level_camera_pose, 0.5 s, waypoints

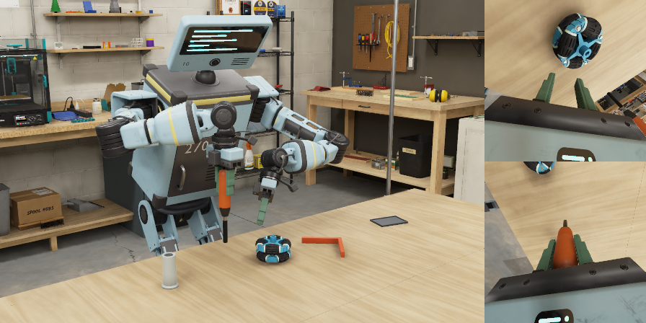R -53 437 1581, -1 100 0, 62 1 -78, 34. L 52 598 1806, -24 83 -50, 3 -51 -86, 39. Base. Camera 707, 0 22 98, 100 1 0
R487609645499600500562501422034 L513650702476583450503449414039 B500500500

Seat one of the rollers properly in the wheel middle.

R487609645500600499562500422000 L524655702493586449490448415039
